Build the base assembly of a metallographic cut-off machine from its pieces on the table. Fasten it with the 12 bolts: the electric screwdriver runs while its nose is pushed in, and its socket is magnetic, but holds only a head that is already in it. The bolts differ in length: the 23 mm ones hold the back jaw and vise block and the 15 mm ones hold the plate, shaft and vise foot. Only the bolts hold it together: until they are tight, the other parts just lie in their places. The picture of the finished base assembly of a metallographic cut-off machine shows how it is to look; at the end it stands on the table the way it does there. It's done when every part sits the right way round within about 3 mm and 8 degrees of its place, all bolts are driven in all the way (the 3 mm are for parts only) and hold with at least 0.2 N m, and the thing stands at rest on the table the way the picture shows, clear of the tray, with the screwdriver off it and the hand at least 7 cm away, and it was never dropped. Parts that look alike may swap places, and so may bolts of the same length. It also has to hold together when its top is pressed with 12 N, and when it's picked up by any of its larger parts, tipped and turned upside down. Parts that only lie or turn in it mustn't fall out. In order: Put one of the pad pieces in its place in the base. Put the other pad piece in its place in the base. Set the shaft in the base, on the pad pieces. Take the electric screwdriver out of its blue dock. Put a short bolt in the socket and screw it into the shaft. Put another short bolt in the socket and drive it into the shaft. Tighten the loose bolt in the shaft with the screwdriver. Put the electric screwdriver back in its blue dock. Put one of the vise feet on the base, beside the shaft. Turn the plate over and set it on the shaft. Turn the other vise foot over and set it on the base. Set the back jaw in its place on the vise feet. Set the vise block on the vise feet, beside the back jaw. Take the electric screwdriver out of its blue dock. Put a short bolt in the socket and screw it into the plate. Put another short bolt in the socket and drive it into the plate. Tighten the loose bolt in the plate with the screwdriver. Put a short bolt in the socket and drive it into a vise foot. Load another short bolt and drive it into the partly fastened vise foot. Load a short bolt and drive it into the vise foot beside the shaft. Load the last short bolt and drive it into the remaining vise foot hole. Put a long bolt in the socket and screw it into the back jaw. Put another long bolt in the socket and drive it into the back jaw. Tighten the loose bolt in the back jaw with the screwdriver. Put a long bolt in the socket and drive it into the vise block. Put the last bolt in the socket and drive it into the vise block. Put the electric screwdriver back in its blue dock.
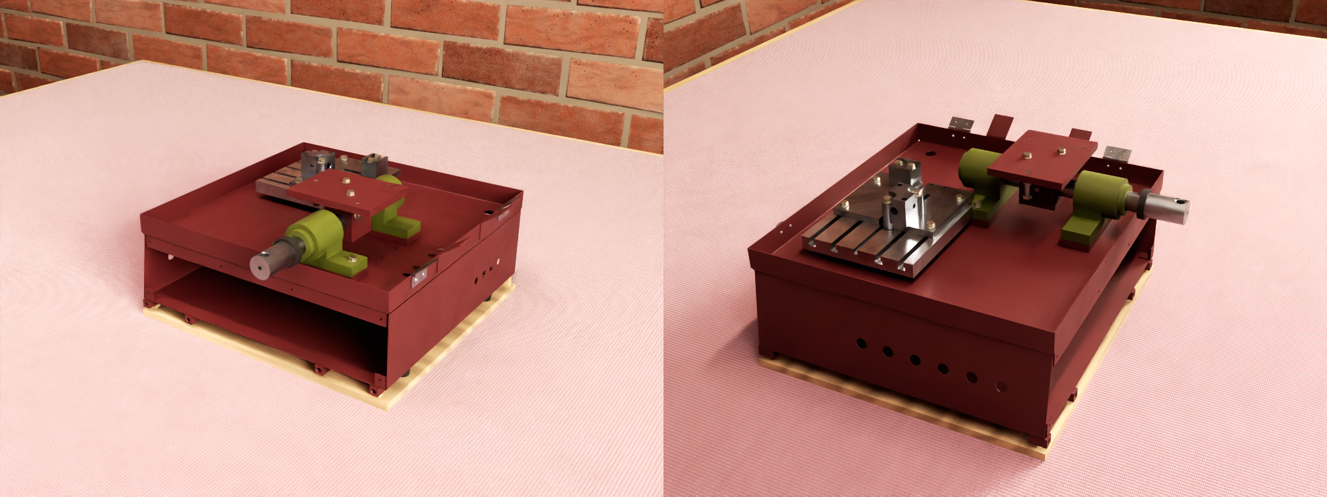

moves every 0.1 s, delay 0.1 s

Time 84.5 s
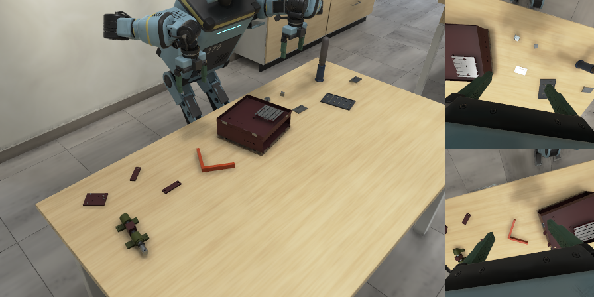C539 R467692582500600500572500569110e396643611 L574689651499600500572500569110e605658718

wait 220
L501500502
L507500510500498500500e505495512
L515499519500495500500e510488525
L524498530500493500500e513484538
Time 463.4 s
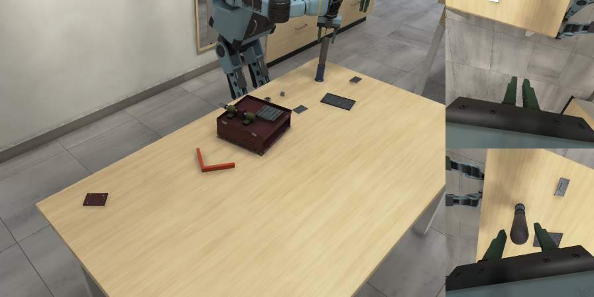C539 R627702717500600500596500472058e559651680 L690689784499600500430499571013e675649858

R500468499
R499480500
R500489500
hold
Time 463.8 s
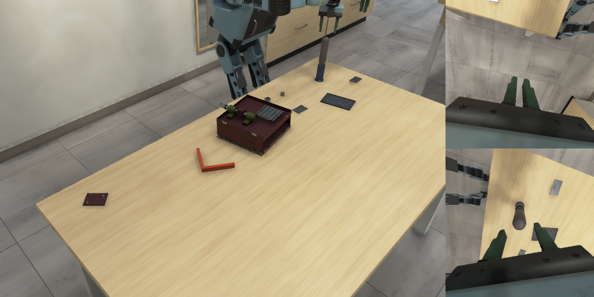C539 R627690717500600500596500472058e559643681 L690689784499600500430499571013e675649858

hold
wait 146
R498500498 L500502498500500500504
R491500491 L498507491
R482500482 L496515481500499500509
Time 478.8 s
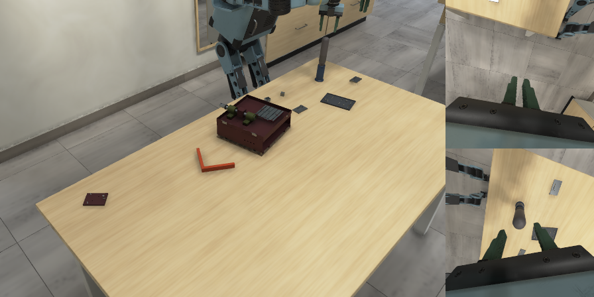C539 R627689717500600500596500472058e559642681 L690689784499600500430499571014e675649858

R472499472 L493523471500499501500
R464498467e460499475 L491528464499499501508
R460499466 L491530461
R459500466 L492531461499499501507
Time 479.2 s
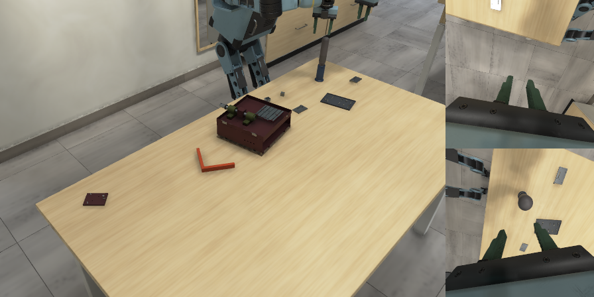C539 R616689706500600500596500472058e547643672 L687698772497600500429498570031e678652849

R460500465 L493534460
R460499465 L493536458500499501507
R460500465e452500489 L493534457499499501500
R459501465 L493532458499498500507
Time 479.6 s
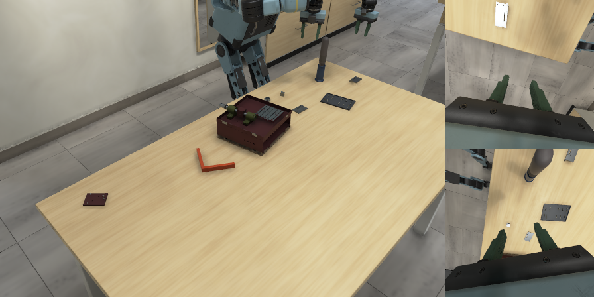C539 R598689691500600500596500473058e527644664 L684713755496600499428497569045e678659832

R458500465 L492534459499498500500
R457500465 L492537459499499501507
R458500465 L494536460
R459500465 L495534461499499500506
